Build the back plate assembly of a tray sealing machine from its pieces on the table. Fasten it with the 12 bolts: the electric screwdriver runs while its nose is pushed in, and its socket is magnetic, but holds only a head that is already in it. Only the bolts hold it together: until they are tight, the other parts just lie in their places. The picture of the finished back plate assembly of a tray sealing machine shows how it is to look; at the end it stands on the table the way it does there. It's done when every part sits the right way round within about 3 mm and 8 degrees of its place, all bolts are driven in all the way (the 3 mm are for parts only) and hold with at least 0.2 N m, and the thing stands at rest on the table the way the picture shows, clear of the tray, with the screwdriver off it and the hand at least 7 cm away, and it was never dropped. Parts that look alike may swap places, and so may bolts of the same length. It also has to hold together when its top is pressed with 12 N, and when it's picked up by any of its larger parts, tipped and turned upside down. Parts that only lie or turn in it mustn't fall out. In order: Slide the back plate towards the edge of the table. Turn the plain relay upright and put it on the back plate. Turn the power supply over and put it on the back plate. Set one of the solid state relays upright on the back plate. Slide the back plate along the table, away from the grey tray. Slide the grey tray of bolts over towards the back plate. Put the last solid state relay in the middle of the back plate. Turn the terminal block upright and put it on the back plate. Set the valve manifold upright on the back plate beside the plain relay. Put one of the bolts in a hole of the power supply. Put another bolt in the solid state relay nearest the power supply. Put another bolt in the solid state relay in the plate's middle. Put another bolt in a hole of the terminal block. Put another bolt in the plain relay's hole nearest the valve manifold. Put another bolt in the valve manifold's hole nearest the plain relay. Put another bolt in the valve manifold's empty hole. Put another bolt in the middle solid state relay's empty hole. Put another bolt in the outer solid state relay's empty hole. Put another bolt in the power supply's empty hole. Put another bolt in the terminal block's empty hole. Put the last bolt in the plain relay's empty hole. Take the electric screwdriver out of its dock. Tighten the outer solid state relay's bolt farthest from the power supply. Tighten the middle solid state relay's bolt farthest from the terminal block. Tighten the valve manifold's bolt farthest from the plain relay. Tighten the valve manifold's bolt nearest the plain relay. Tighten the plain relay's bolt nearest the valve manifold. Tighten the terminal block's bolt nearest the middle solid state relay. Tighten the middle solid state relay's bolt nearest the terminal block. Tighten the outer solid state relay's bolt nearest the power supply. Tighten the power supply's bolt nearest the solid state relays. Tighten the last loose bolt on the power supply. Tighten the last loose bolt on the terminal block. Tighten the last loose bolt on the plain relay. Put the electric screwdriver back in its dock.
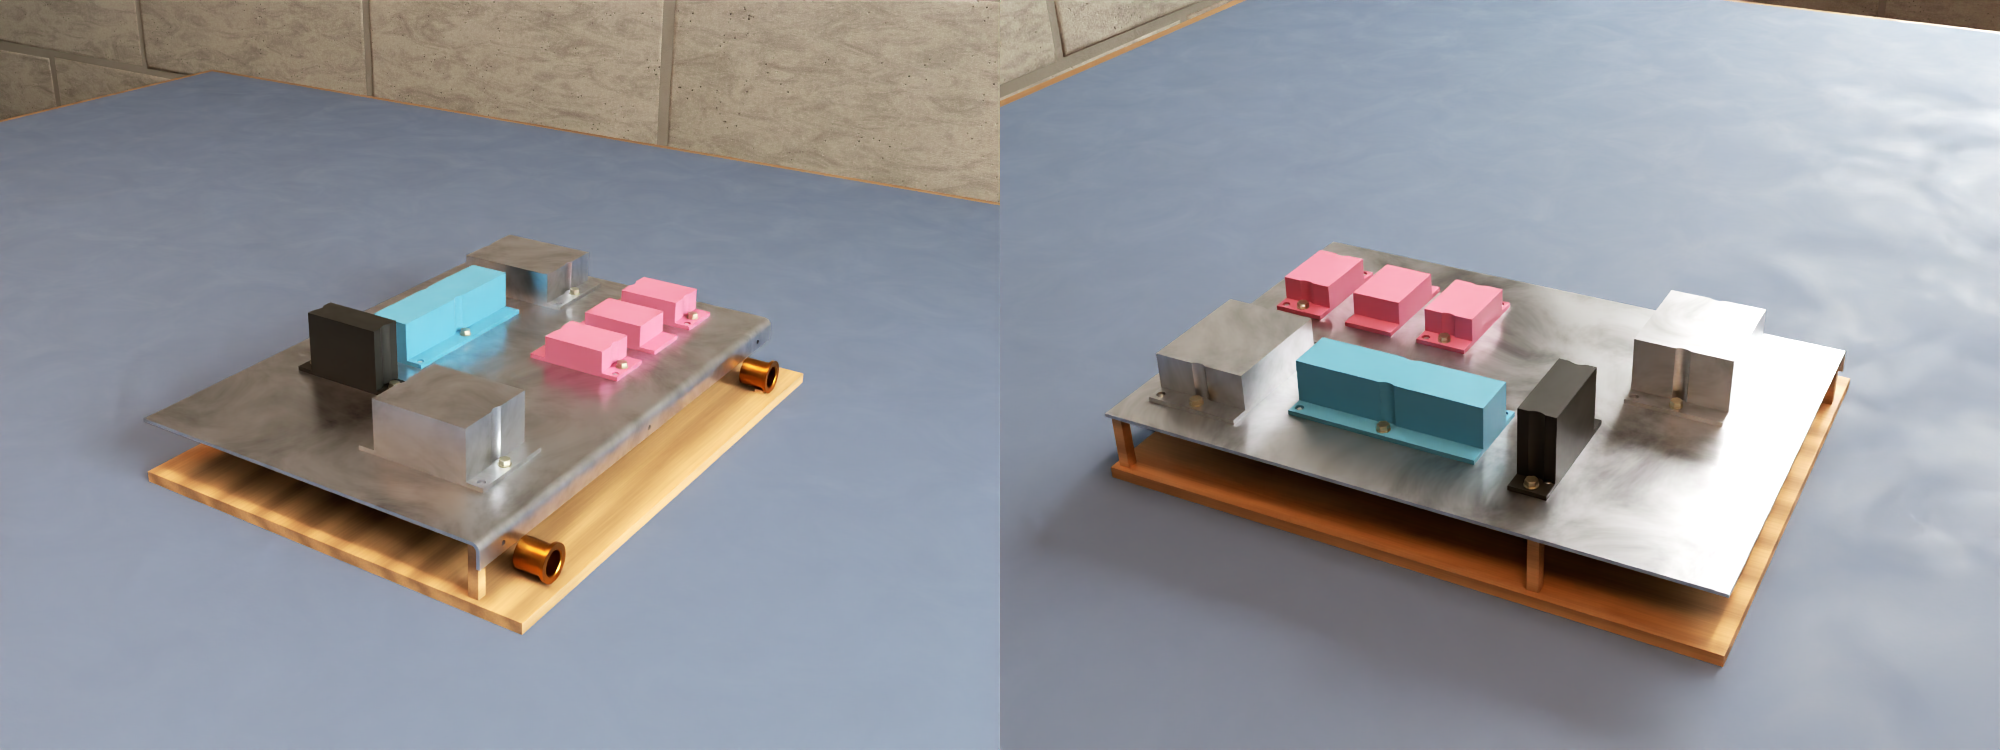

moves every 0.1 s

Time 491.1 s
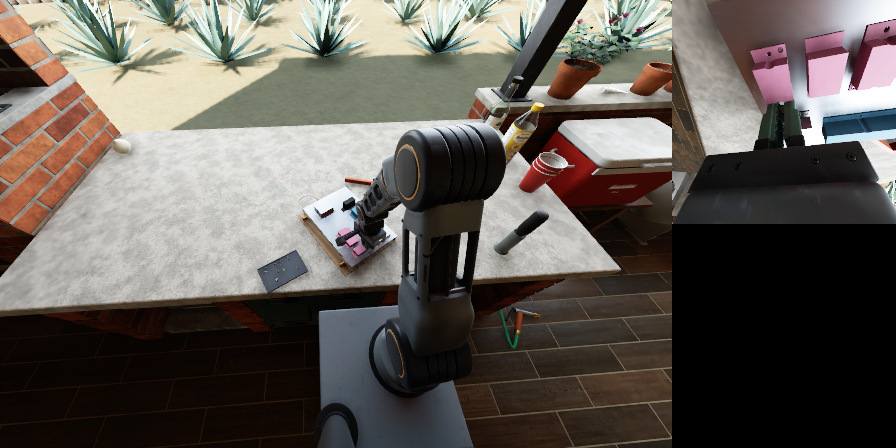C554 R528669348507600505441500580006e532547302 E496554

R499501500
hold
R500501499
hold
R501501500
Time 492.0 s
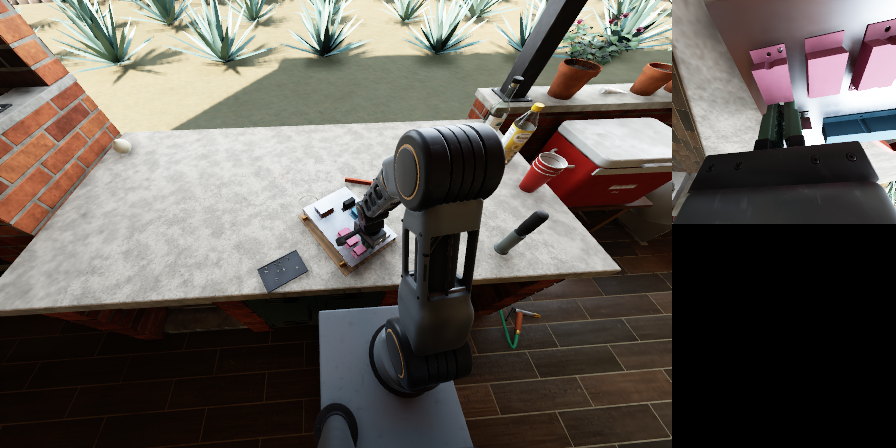C554 R528669349507600505441500581006e533547303 E496554

R499501500
R499501499
hold
R500501499
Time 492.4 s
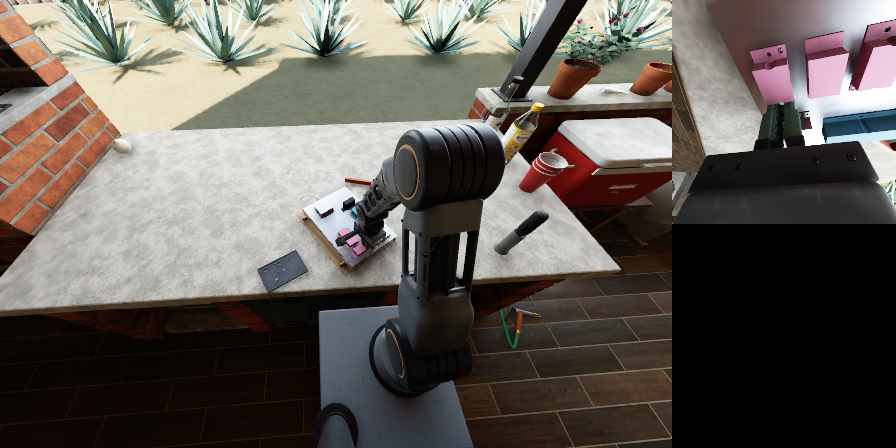C554 R528669348507600505441500581006e532547303 E496554

R501502499
R501501500
hold
R500501501
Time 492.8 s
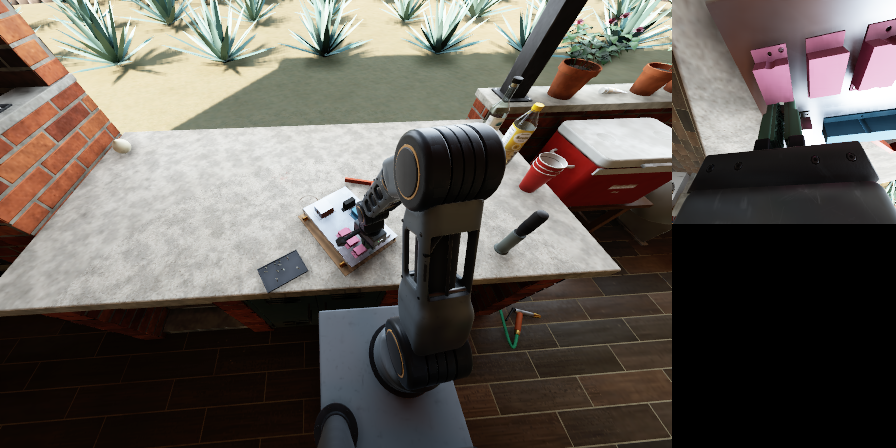C554 R528669348507600505441500580006e533547303 E496554

R499502501
hold
R499501500
R499501499
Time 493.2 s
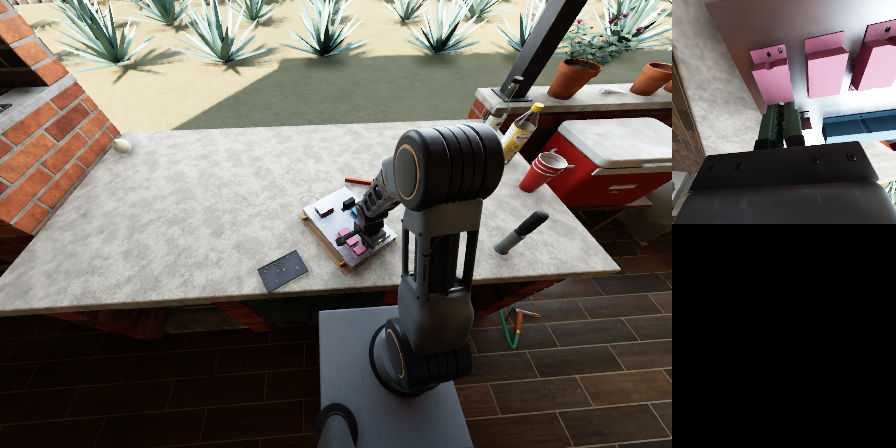C554 R528669349507600505441500581006e532547303 E496554

hold
hold
hold
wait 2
R499501499500500500514
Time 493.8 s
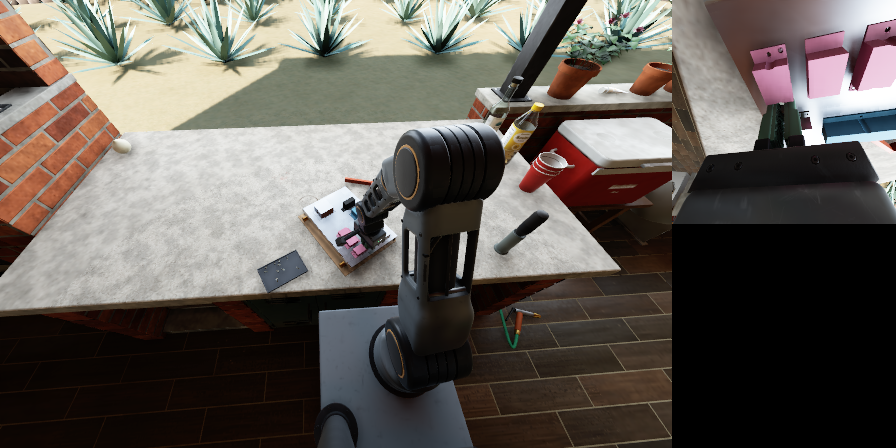C554 R528669348507600505441500581006e532547303 E496554

R499501499500500500505
hold
hold
hold
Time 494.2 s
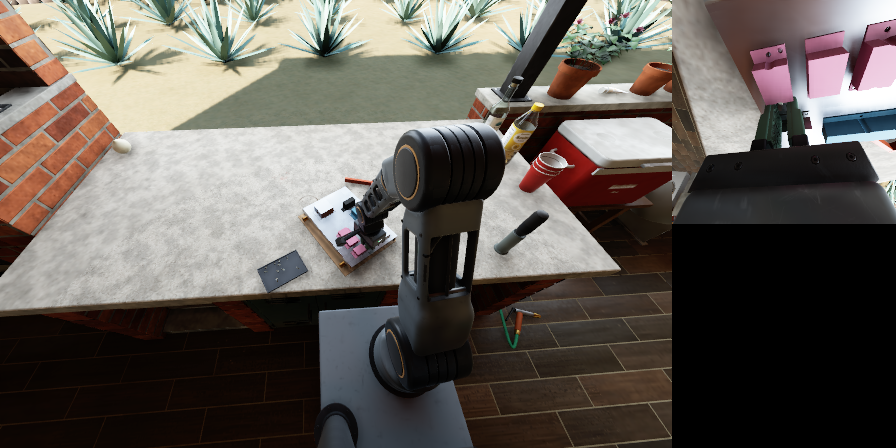C554 R528669348507600505441500581011e532547302 E496554

hold
hold
R499500500
R499498500499500500515
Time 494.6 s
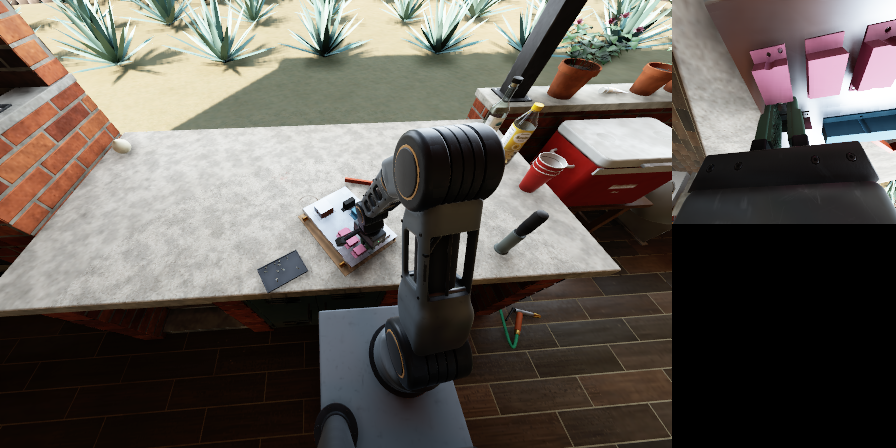C554 R528669348507600505441500581011e532547303 E496554

R500495500
R500492500
R501493500
R501495500
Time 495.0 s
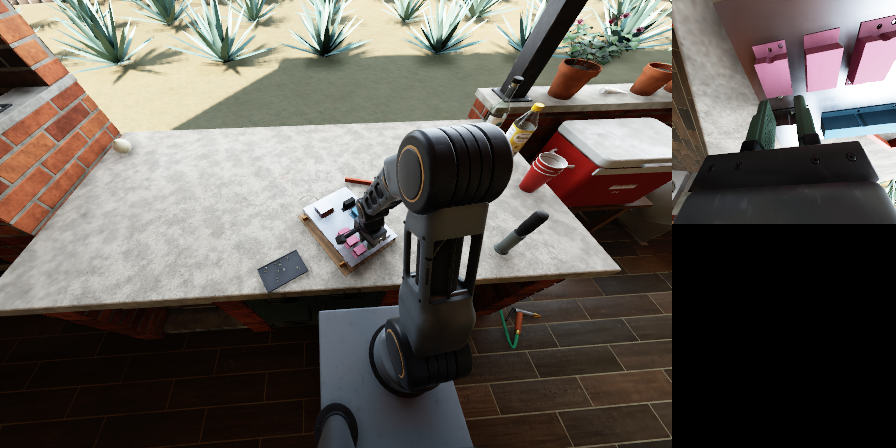C554 R528667348507600505441501581026e533546301 E496554

hold
hold
R500500501
hold
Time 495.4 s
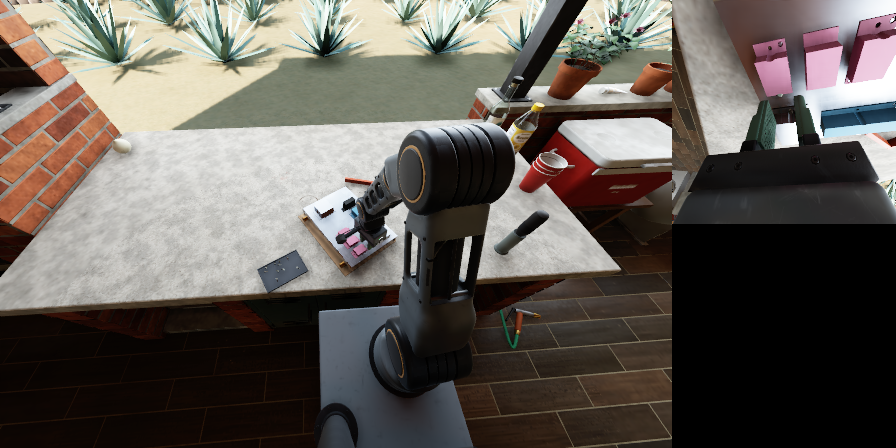C554 R528666349507600504441501581026e533546300 E496554

hold
hold
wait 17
R500498500
R499496499
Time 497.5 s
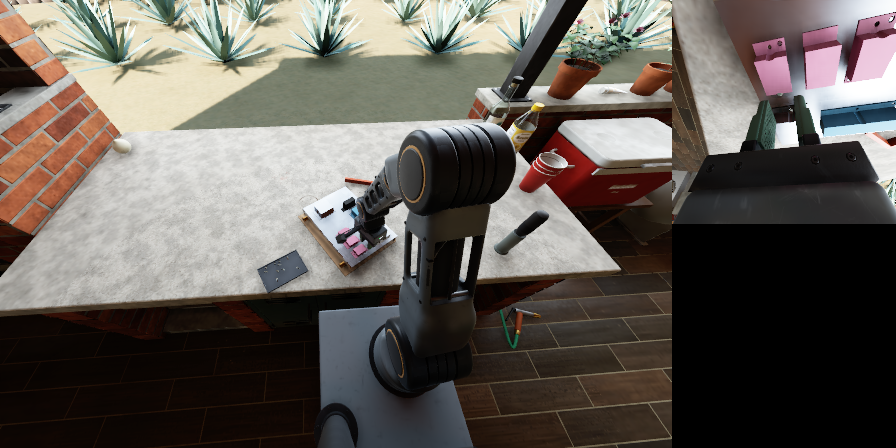C554 R528666349507600504441501581026e533546300 E496554

R497495498501502499500
R492493497503504497500
R485494495504507494508
R478496492505511491500
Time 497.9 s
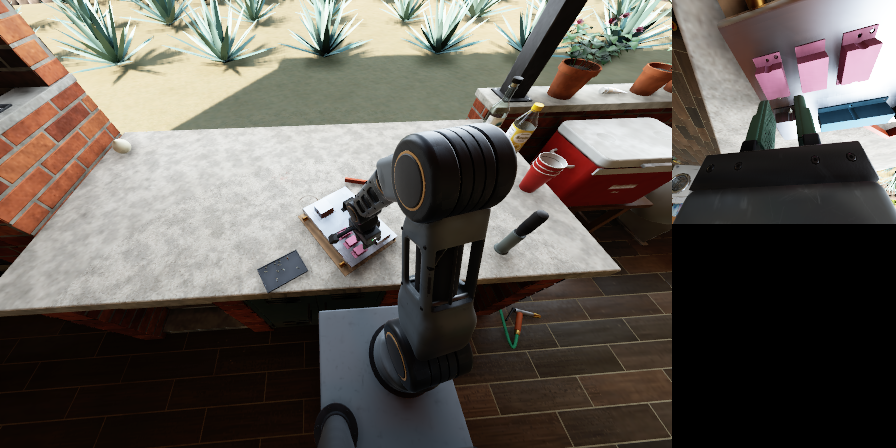C554 R523663347514599508448500585026e531544297 E496554

R471498490506514487500
R465499488507516485500
R461500487507519483500
R458501487506520481500
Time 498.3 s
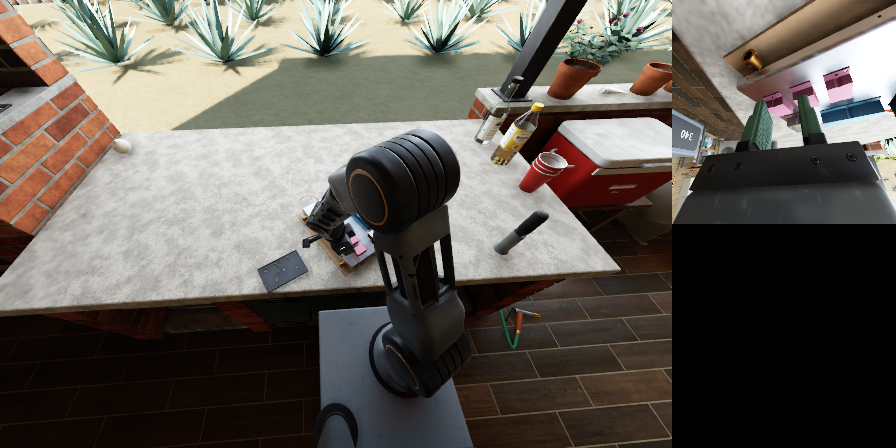C554 R510662342536592512467501594034e518547296 E496554

R457503487505521480500
R457506486504521480500
R457508486502520480500
R458510487500520481500
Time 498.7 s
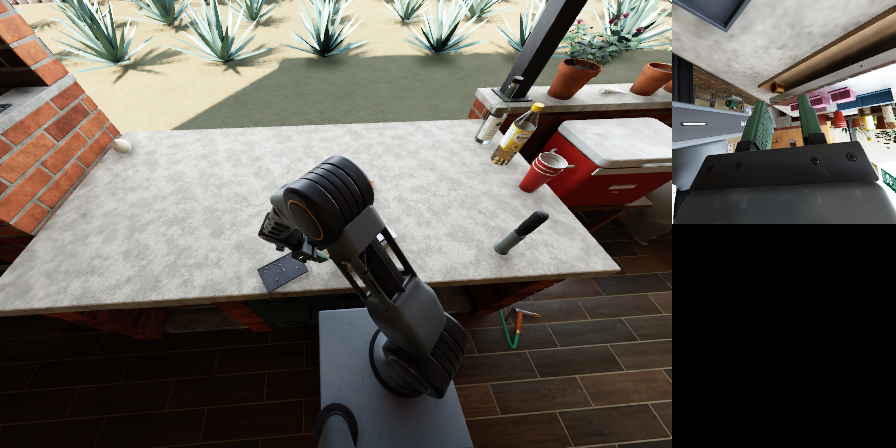C554 R488665335568574500501500600034e498560300 E496554

R460511488498519482500
R462511489497518483500
R467511491496515486500
R475511493496512489500
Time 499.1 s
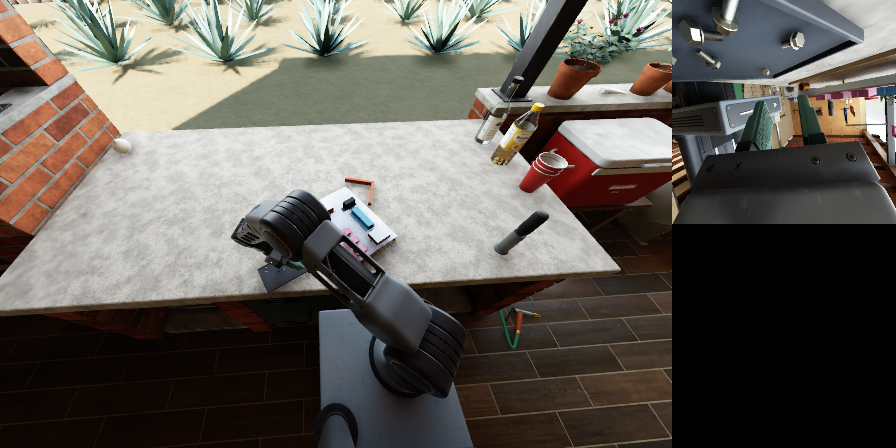C554 R473669330581555479525500597034e483581305 E496554

R484510496497509493500
R492508499499505496500
R497505500
hold
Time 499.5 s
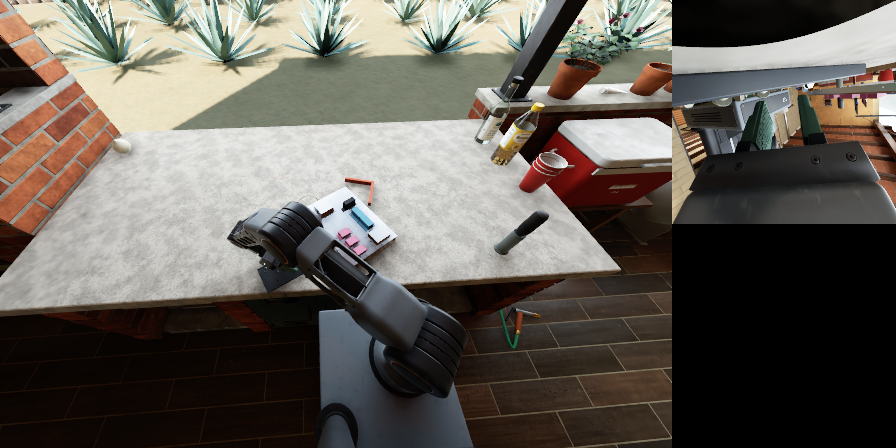C554 R469672329582550473531500595034e479591306 E496554

hold
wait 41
R500500500500500500478
R500501500
R500502500
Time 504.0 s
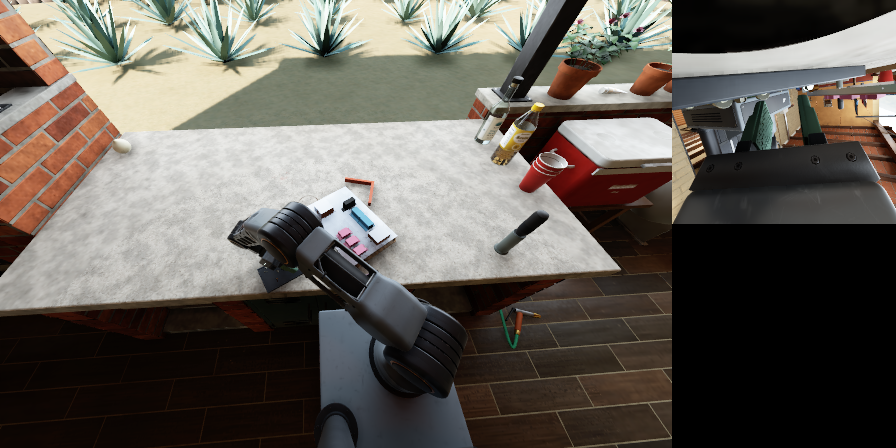C554 R469673330582550473531500595034e479591307 E496554

R501502500
R501503500499499500500
R501504500
R500504500
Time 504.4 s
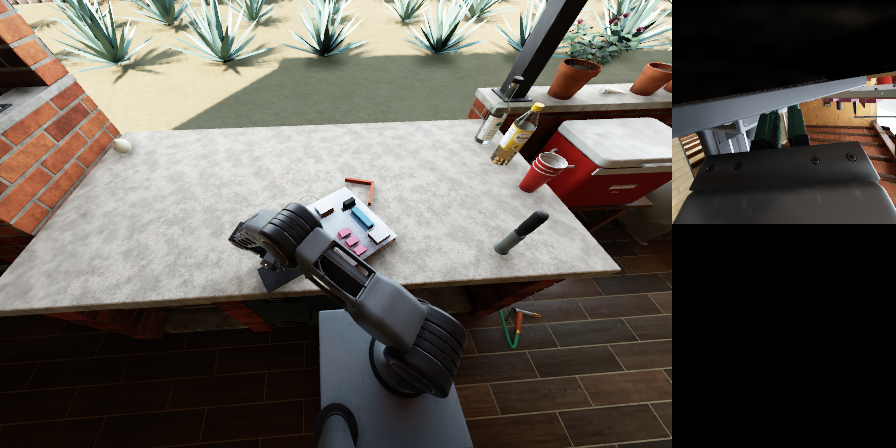C554 R469674330582550473530501595012e479592307 E496554

R500503500
R500503500
R500503500
R500503500
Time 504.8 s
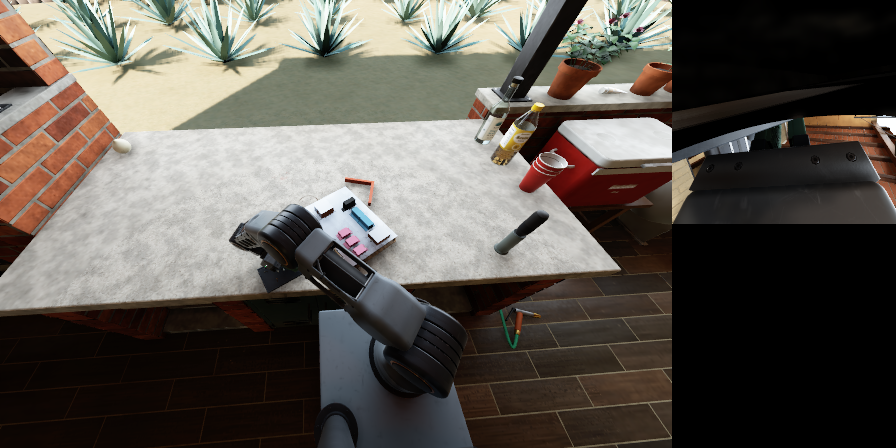C554 R469675330582550473530501595012e479593307 E496554

R500502500
R500502500
R500500500
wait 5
R501500500500500500488
hold
hold
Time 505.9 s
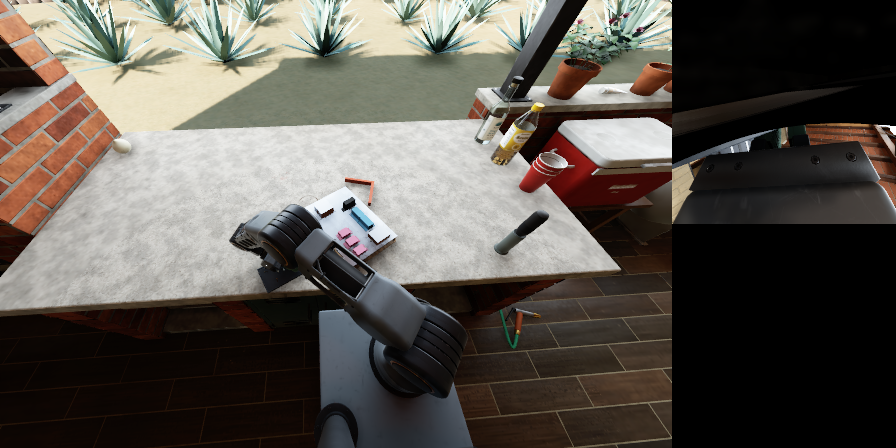C554 R469676330582550473530501595012e479593307 E496554

hold
hold
hold
hold
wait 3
